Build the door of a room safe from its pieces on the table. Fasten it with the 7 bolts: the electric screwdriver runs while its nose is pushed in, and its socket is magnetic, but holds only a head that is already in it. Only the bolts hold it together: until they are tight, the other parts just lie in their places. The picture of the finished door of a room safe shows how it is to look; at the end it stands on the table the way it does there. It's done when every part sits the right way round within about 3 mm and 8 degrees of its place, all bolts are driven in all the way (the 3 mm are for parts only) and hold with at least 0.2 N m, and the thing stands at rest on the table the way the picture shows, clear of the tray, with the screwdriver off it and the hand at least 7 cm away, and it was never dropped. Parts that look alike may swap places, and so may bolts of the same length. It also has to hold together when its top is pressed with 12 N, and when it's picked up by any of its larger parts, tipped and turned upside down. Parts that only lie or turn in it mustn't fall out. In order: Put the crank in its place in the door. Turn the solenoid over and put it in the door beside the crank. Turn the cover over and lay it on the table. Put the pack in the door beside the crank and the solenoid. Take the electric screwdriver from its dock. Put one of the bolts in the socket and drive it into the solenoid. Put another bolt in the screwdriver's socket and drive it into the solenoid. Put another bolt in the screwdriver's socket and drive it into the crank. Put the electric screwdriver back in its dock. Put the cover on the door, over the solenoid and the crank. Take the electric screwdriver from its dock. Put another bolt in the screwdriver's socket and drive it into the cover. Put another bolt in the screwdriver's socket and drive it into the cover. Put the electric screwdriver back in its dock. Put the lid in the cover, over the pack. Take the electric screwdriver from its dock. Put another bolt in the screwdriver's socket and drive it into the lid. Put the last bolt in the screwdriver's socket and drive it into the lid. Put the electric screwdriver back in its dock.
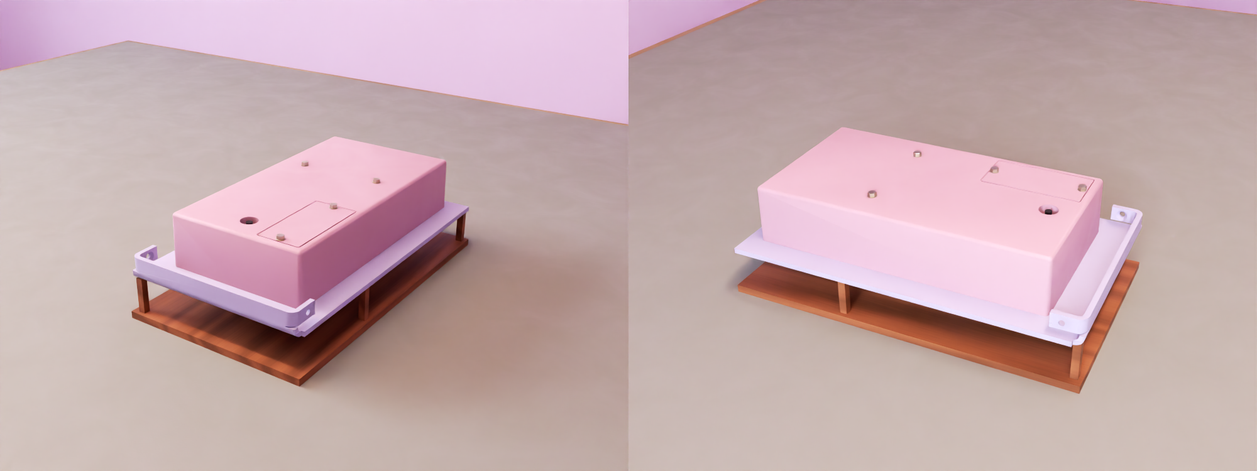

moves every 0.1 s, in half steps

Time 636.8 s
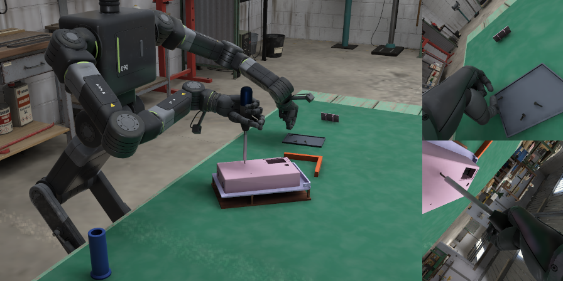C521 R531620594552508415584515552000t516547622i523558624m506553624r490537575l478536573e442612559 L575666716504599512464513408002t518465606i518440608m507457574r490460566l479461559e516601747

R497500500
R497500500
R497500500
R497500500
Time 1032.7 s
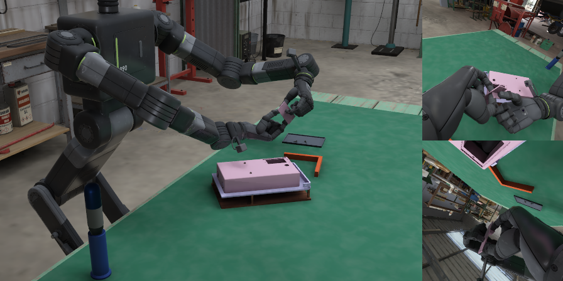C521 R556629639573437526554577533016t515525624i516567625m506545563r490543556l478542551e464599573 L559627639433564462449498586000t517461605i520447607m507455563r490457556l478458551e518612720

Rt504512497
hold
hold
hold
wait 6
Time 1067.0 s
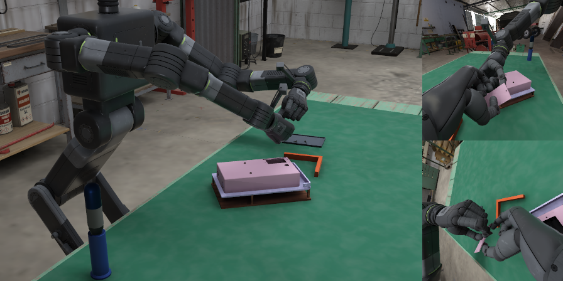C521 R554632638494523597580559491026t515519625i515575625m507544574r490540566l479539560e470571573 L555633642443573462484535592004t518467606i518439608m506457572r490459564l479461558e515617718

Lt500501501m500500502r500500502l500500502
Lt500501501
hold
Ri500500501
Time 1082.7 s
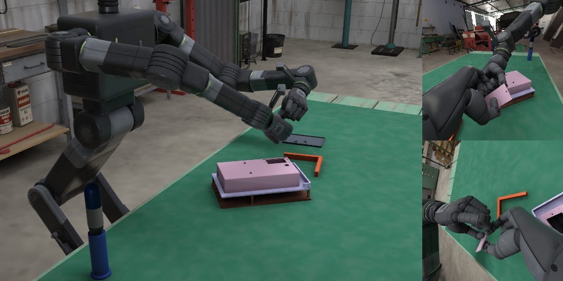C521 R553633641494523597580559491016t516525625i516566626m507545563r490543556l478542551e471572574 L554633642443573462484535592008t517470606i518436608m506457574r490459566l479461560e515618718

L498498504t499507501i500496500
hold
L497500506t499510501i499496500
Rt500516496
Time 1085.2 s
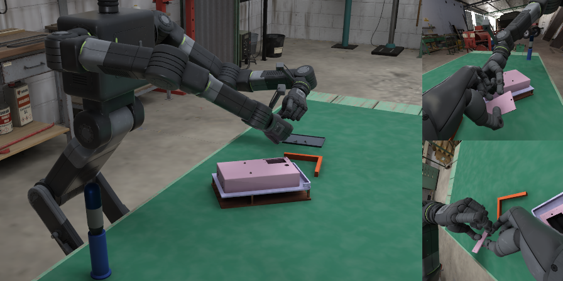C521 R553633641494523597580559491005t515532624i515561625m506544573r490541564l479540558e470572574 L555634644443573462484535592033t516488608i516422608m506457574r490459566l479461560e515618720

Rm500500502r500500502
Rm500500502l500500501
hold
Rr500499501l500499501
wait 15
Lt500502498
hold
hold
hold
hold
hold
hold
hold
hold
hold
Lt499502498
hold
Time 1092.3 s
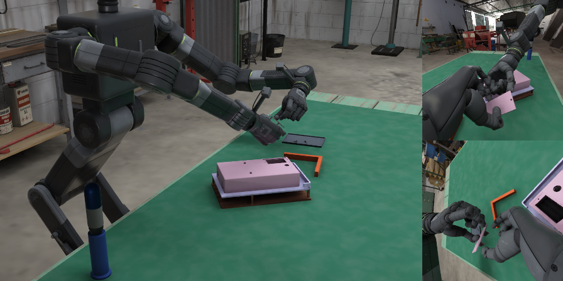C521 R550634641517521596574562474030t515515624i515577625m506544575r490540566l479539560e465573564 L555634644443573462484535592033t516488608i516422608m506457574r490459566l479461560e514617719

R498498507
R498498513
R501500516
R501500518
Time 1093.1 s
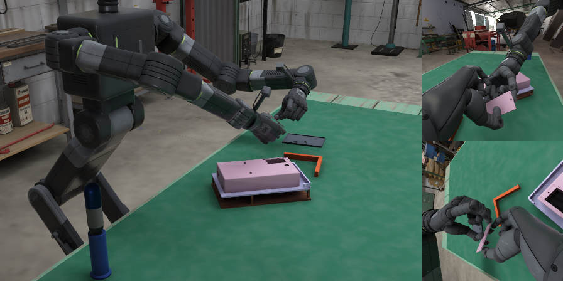C521 R551635647518520596574562473030t515515624i515577625m506544575r490540566l479539560e467575568 L555634644443573462484535592033t516488608i516422608m506457574r490459566l479461560e514617719

R501498513
hold
hold
R497498500
Lt500502499
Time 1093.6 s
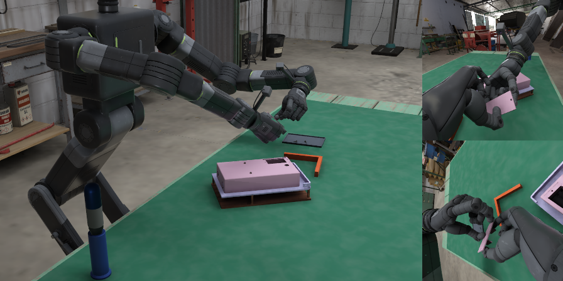C521 R551636648518520596573562473030t515515624i515577625m506544575r490540566l479539560e468575569 L555634644443573462484535592033t516488608i516422608m506457574r490459566l479461560e514617719

hold
hold
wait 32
Rt500503500i500498500
Rt500506500i500495500
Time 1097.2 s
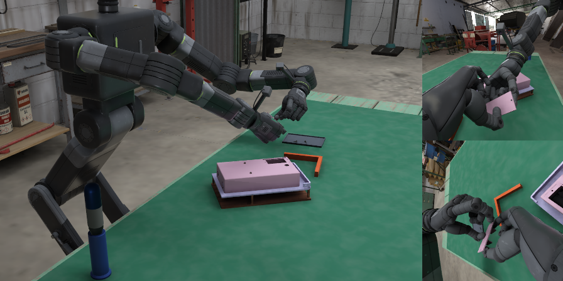C521 R551636648518520596573562473028t515517624i515577625m506544575r490540566l479539560e468575569 L555634644443573462484535592034t516488608i516422608m506457574r490459566l479461560e514617719

hold
Rt500504500i500495500
Rt500504500i500495500
hold
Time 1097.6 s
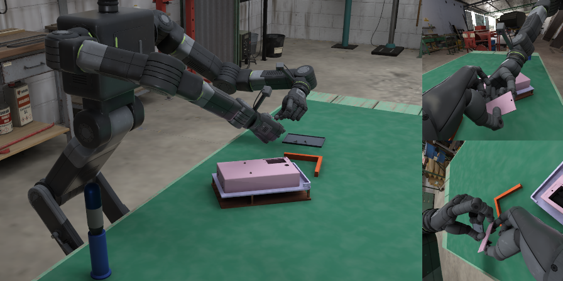C521 R552636648518520596573562473021t515522624i515571625m506544574r490540566l479539560e468575569 L555634644443573462484535592034t516488608i516422608m506457574r490459566l479461560e514617719

Rt500504500i500495500 Lt499501499
Rt500504500i500495500
Rt500504500i500495500
Rt501505499i501494499
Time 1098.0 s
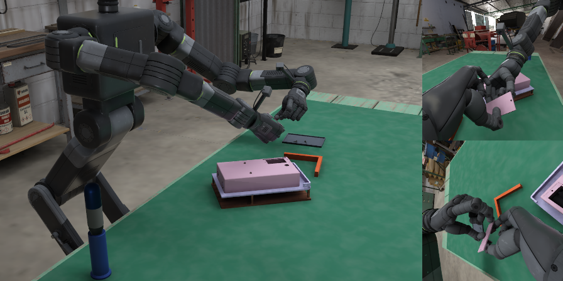C521 R552636648518520596573562473016t515525625i515568626m506544574r490540566l479539560e468575569 L555634644443573462484535592034t515489608i516422608m506457574r490459566l479461560e514617719

Rt502519495i503481494m500500497r500500498l501501498 Lt500501499
Rt503531488i505469487r500500497
Rt504535486i506466484m500500497l501500497
Rt504535486i505465484m500500497r500500497l500500497
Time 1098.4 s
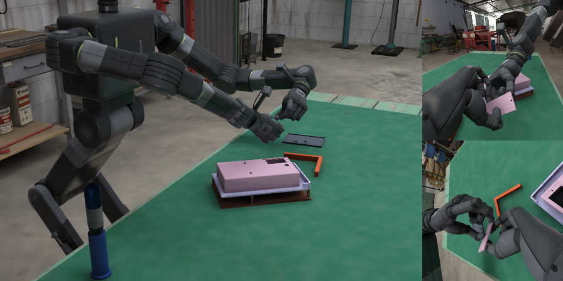C521 R552636648518520596573562473013t515527624i515567625m506544571r490540563l479539557e468575569 L555634644443573462484535592034t515488608i516422608m506457574r490459566l479461560e514617719

Rm500500497r500500497
Rm500500497l500500498 Lt501501499
Rm500500497r500501497l501501498
Rm500500497l501501498
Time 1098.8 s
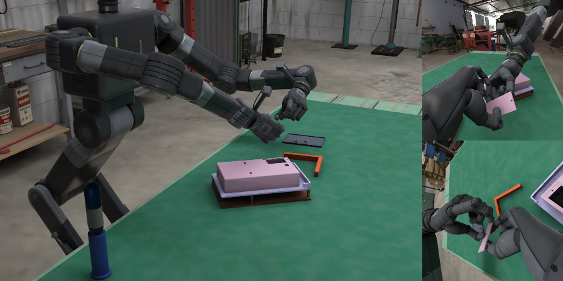C521 R551636648518520596573562473013t515527624i516567625m506544567r490541560l479540554e468575569 L555634644443573462484535592034t516488608i516422608m506457574r490459566l479461560e514617719

Rm500500497r500501497l500501498
Rm500500497r500501497l500500498
Rl500500498
Rm500501498r500501498l500501498
Rt505535485r500501499
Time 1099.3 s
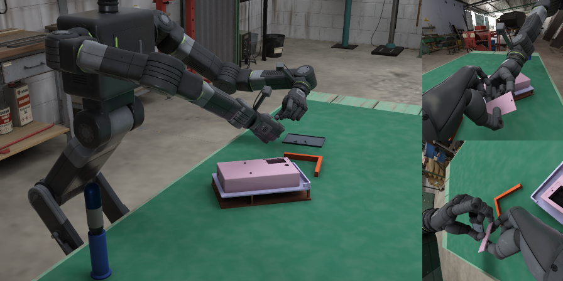C521 R551636648518520596573562473014t515527624i516567625m506544564r490542557l479541551e468575569 L555634644443573462484535592034t516488608i516422608m506457574r490459566l479461560e515617719

Rm500501499 L497498500
Rr500501499 L497498503
Ri505465484 L497498506
L498500507
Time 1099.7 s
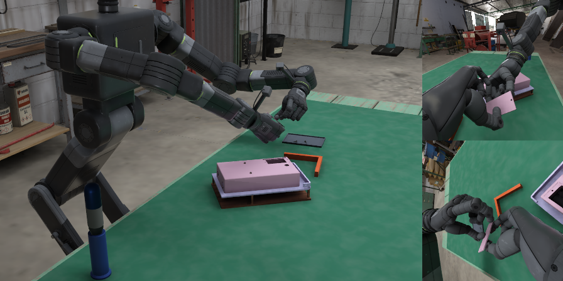C521 R551636648518520596573562473014t515527624i516567625m506545563r490543556l478541551e468575569 L555634644443573462484536592033t516488608i516422608m506457574r490459566l479461560e514617720

L498500507
L498500507
L497500506
L497500506
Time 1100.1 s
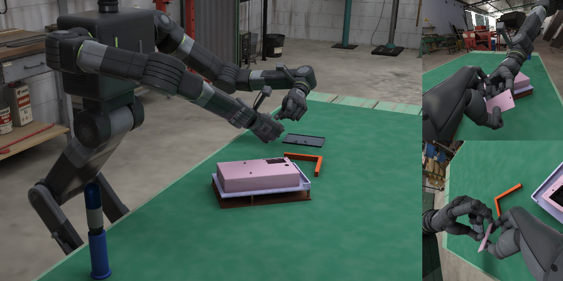C521 R551636649518520596573562473014t516527624i515567625m506545563r490543556l478541551e468575569 L555634646443573462484536592032t516487608i516422608m506457574r490459566l479461560e514617720

L498500504
L498500507
L498500507
L497500508
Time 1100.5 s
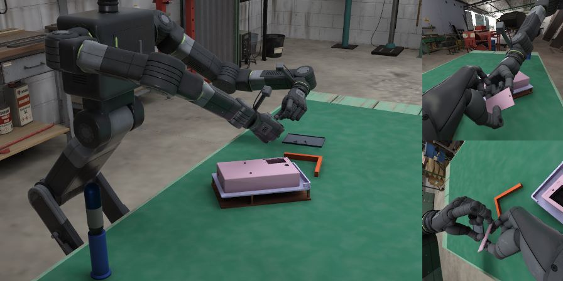C521 R551636649518520596573562473014t516527624i515567625m506545563r490543556l478541551e468575569 L555635647443573462484536592032t517486608i516422608m506457574r490459566l479461560e514617721

L497500508t499504499
L498500510
Rt503535485 L500502508t499505499
L501502507
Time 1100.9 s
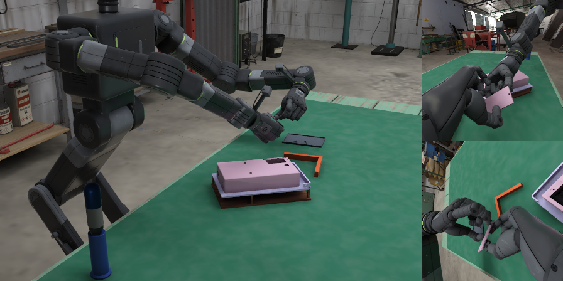C521 R551636649518520596573562473014t516527624i515567625m506545563r490543556l478541551e468575570 L555635648443573462484536592031t516485608i516422608m506457574r490459566l479461560e514617722

Lt499506499
hold
L499498501t500501499
Lt501495499
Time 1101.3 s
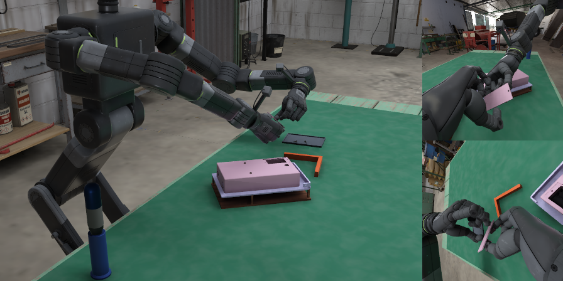C521 R552636648518520596573562473014t516527624i515567625m506545563r490543556l478541551e468575569 L555636648443573462484535592035t515490608i516422608m506457574r490459566l479461560e514617722

Lt501494499
hold
Lt500498499
hold
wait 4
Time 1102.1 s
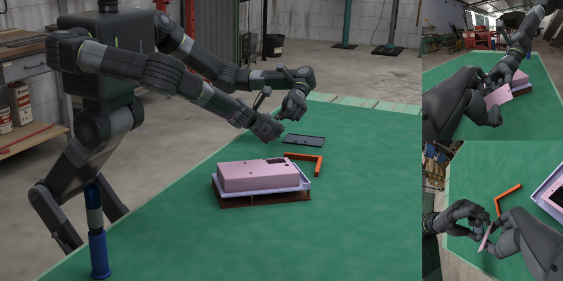C521 R551636648518520596573562473014t516527624i515567625m506545563r490543556l478541551e468575569 L555636648443573462484535592029t516483607i516422608m506457574r490459566l479461560e514617722

Rt502535486
hold
hold
hold
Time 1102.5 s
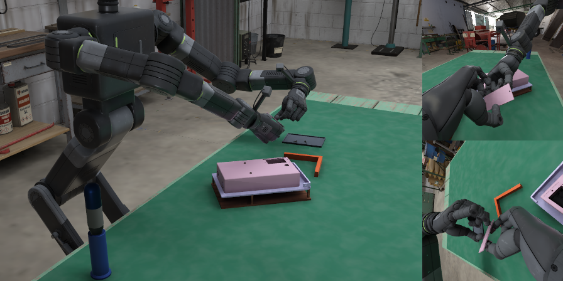C521 R551636648518520596573562473014t514527624i515567625m506545563r490543556l478541551e468575569 L555636648443573462484535592029t516483607i516422608m506457574r490459566l479461560e514617722

Rt504535486
hold
hold
hold
hold
Rt505535485
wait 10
Rt505535485
hold
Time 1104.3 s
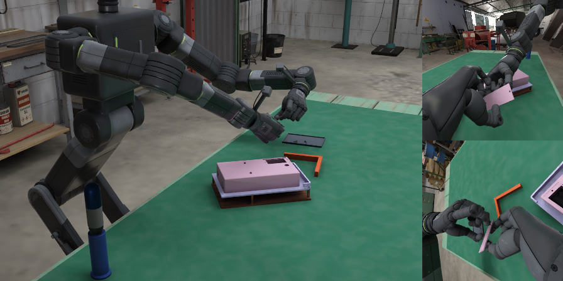C521 R552636648518520596573562473014t514527624i515567625m506545563r490543556l478541551e468575569 L555636648443573462484535592029t516483607i516422608m506457574r490459566l479461560e514617722

hold
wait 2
Rt505535485 L500492503
L504486504
L511478509501506501500
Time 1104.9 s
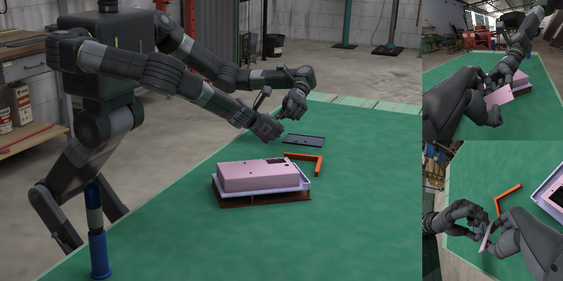C521 R551636648518520596573562473014t515527624i515567625m506545563r490543556l478541551e468575569 L556635649443573462484535592029t516483607i516422608m506457574r490459566l479461560e514617722

L517472509501512504500
L520470509503520506500
L520472506504526507500
L515474505504524507500
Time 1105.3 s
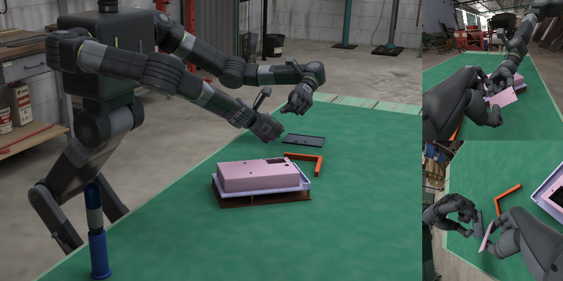C521 R552636648518520596573562473014t515527624i515567625m506545563r490543556l478541551e468575569 L560630651436571470494534594029t516483607i516422608m506457574r490459566l479461560e521609714

L508478503503518506500
L501486504
hold
hold
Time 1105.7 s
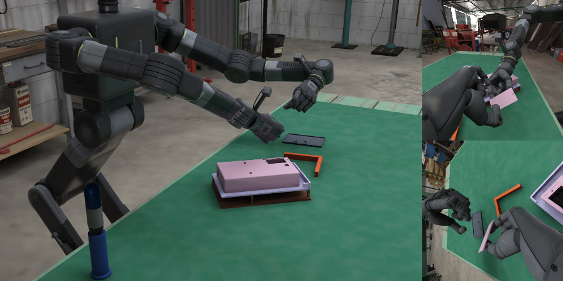C521 R552636648518520596573562473014t515527624i515567625m506545563r490543556l478541551e468575569 L561627652432569476500533595029t516483607i516422608m506457574r490459566l479461560e524604709

hold
hold
L497498497
Rt505535485 Lt500500501i500500501
Lt501504507i499494509
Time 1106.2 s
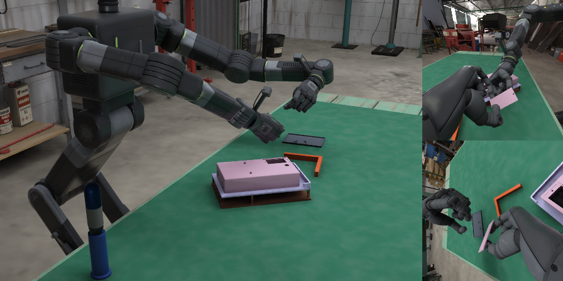C521 R552636648518520596573562473014t515527624i515567625m506545563r490543556l478541551e468575569 L561628652432569476500533595029t516484607i516422609m506457574r490459566l479461560e524604709

Lt503512515i498484516
Lt499522515i499480514
Lt497523509i501480506
Lt498517502i501489501
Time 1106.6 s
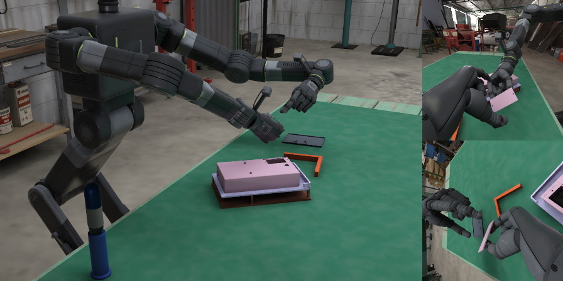C521 R552636648518520596573562473014t515527624i515567625m506545563r490543556l478541551e468575569 L561628652432569476500533595065t515507624i515398624m506457574r490459566l479461560e524604709

Lt499508500i500494500
Li500499500
hold
Lt500499500i500501500
Lt500494501i500506501
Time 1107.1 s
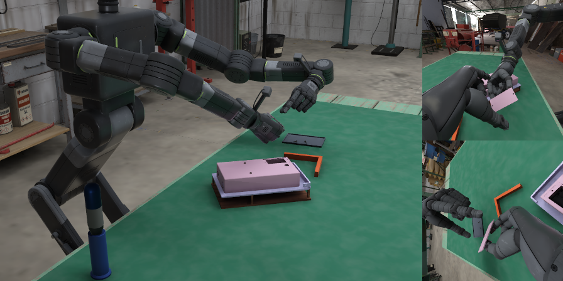C521 R552636648518520596573562473014t515527624i515567625m506545563r490543556l478541551e468575569 L561628652432569476500533595070t515511623i515396624m506457574r490459566l479461560e524604709

Lt500489501i500511501
Lt500485501i500510500
Lt500487500
Lt500488500i500508499
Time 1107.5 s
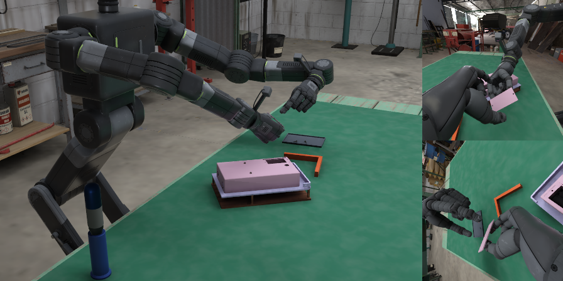C521 R552636648518520596573562473014t515527624i515567625m506545563r490543556l478541551e468575569 L561628652432569476500533595048t515497624i515409626m506457574r490459566l479461560e524604709

Lt500494500i500511500
Lt500494500
Lt500495500i500505500
Li500502500
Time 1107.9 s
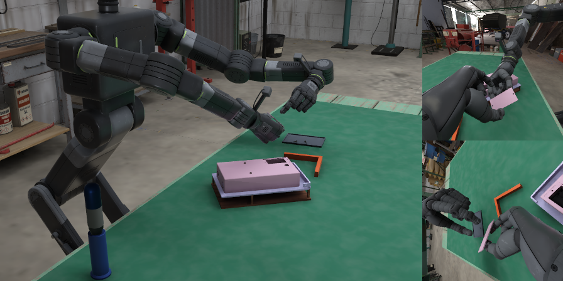C521 R552636648518520596573562473014t515527624i515567625m506545563r490543556l478541551e468575569 L561628652432569476500533595035t515489624i515420626m506457574r490459566l479461560e524604709

Lt500497500i500505500l500500499
Lt500485498i501517497m500500498r500500498l500499498
Lt502474495i503527494m500500497r500500497l501500497
Lt500502500i500495500m500499500r500501500l500500501
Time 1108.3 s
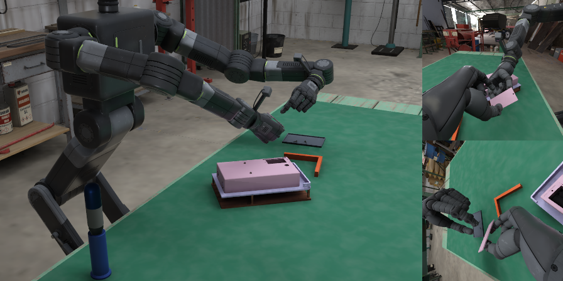C521 R552636648518520596573562473014t515527624i515567625m506545563r490543556l478541551e468575569 L561628652432569476500533595013t515474623i516436623m506457573r490459565l479461558e524604709

Ll500500501
Li498481503m500500502r500500502l500500502
Lm500500501
hold
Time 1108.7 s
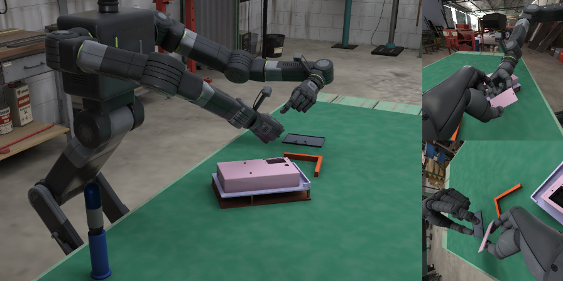C521 R552636648518520596573562473014t515527624i515567625m506545563r490543556l478541551e468575569 L561628652432569476500533595032t515485624i515421625m506456574r490460566l479461560e524604709

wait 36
Rt504535486
hold
hold
hold
hold
hold
hold
hold
hold
hold
hold
hold
hold
hold
hold
L492504500499500499500
L483512500496498498500
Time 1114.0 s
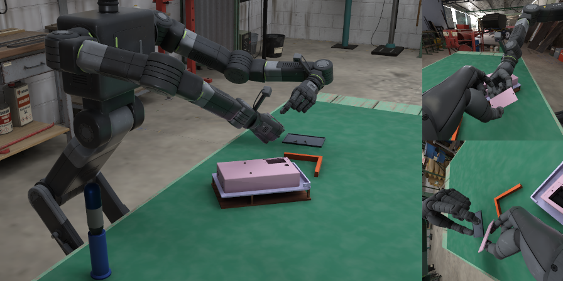C521 R552636648518520596573562473014t515527624i515567625m506545563r490543556l478541551e468575569 L561628652432570476500533594032t515486624i515421625m506456574r490460566l479461560e524604709

L477518500494496497500
L476518498494496497500
L479518495
L480516494
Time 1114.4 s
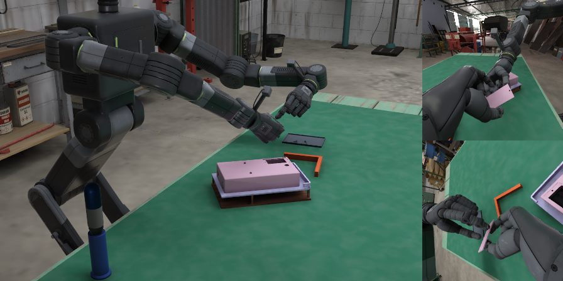C521 R551636648518520596573562473014t515527624i515567625m506545563r490543556l478541551e468575569 L557632651434570473499536593032t515486624i515421625m506456574r490460566l479461560e521610713

L483514494
L487510495
L490506498
hold
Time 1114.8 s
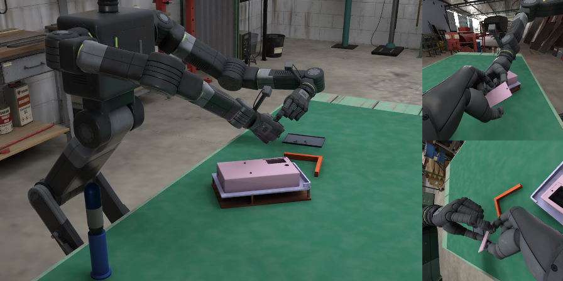C521 R552636648518520596573562473014t515527624i515567625m506545563r490543556l478541551e468575569 L555635651434570473499536593032t515486624i515421625m506456574r490460566l479461560e519612714

L497496500500498500500
hold
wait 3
Lt500494500i500505500
Lt500488500i500511500
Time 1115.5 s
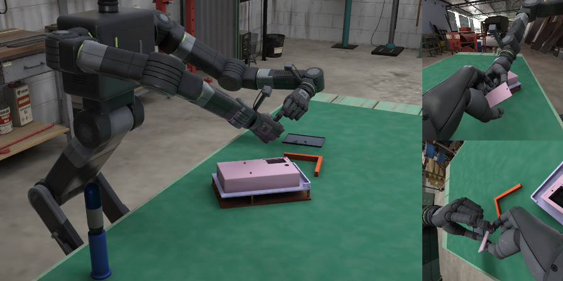C521 R552636648518520596573562473014t515527624i515567625m506545563r490543556l478541551e468575569 L555634651434570472498536593031t515485624i515422625m506456574r490460566l479461560e519612714

Lt500488500i500512500
Lt500489500i500512500
L496498498t500500499i500501500
Lt501496498i501505498m500500498r500500498l500500498
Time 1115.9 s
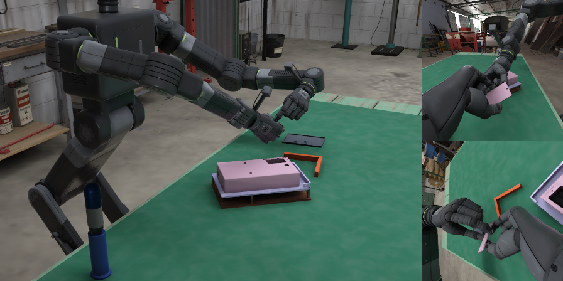C521 R551636648518520596573562473014t515527624i515567625m506545563r490543556l478541551e468575569 L555634651434570472498536593020t515478625i515430626m506456574r490460566l479461560e519612714

Lt501492498i501507497m500500497r500500497l501500497
Li501507498m500500497
Lt501490499i501508499m500500497r500500497l501499497
Lm500500497r500500497
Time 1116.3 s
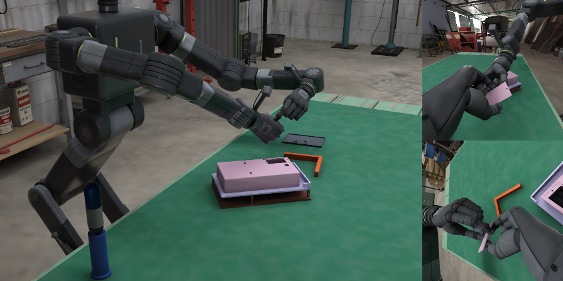C521 R551636648518520596573562473014t515527624i515567625m506545563r490543556l478541551e468575569 L555635651434570472498536593019t515477624i516431625m506456570r490460562l479460556e519613714

Lm500500497l500500498
Lt500491498m500500497r500500497l500500498
Lm500500497l500500498
Lm500500497r500499497l500500498
